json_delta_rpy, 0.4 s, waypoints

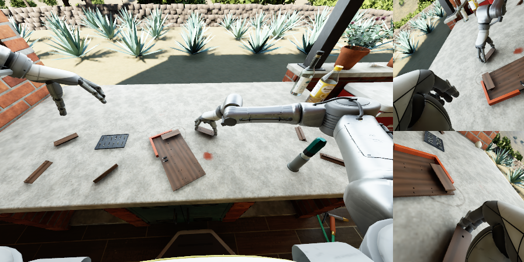R 651 -80 20, 1 1 -100, 48 88 1, 99, tips 9 -6 134, 26 109 135, 7 109 136, -11 44 64. L 539 379 284, 0 0 -100, -64 77 0, 104, tips 9 10 133, 25 -112 135, 6 -113 135, -11 -113 132. Base. Camera 136 -2 557, 69 -3 -72, -4 -100 0

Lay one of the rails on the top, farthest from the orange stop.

{"right": {"position": {"x": -0.5, "y": -0.6, "z": 18.2}, "rotation": {"roll": -0.5, "pitch": 0.4, "yaw": 0.0}, "grip": 0.82, "thumb": {"thumb_x": 0.0, "thumb_y": 14.3, "thumb_z": 2.0}, "index": {"index_x": -0.9, "index_y": -9.1, "index_z": 2.0}, "middle": {"middle_x": -0.2, "middle_y": -6.3, "middle_z": 0.6}, "ring": {"ring_x": 0.0, "ring_y": 1.5, "ring_z": -4.0}}, "left": {"position": {"x": 0.0, "y": 0.1, "z": 0.0}, "rotation": {"roll": -0.3, "pitch": 0.3, "yaw": -0.5}, "thumb": {"thumb_x": 0.0, "thumb_y": -0.5, "thumb_z": 0.0}, "index": {"index_x": 0.0, "index_y": 0.2, "index_z": -0.2}, "middle": {"middle_x": 0.0, "middle_y": -0.2, "middle_z": 0.0}}, "base": {"forward": 0.0, "left": 0.1, "turn_left": 0.0}}
